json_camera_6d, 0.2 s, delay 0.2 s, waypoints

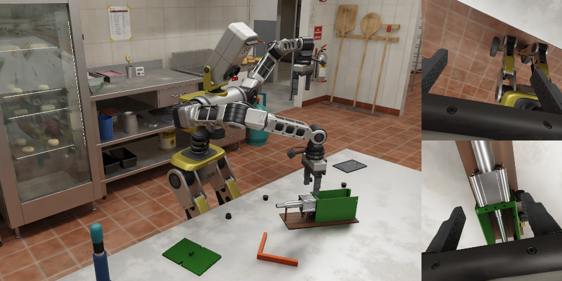R 376 173 1381, 1 93 36, -16 -35 92, 74. L 420 -234 1708, 0 94 35, -64 27 -72, 110. Base. Camera 798, -1 -94 -35
{"right": {"position": [0.376, 0.173, 1.381], "rotation": [-0.987, 0.065, -0.146, -0.160, -0.350, 0.923], "gripper": 0.074}, "left": {"position": [0.420, -0.234, 1.708], "rotation": [0.769, 0.223, -0.599, -0.639, 0.274, -0.718], "gripper": 0.110}, "base": [0.000, 0.000, 0.000]}

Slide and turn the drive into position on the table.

{"right": {"position": [0.362, 0.207, 1.391], "rotation": [-0.987, 0.064, -0.149, -0.162, -0.351, 0.922], "gripper": 0.075}, "left": {"position": [0.420, -0.234, 1.708], "rotation": [0.760, 0.229, -0.609, -0.650, 0.273, -0.709], "gripper": 0.110}, "base": [0.000, 0.000, 0.000]}
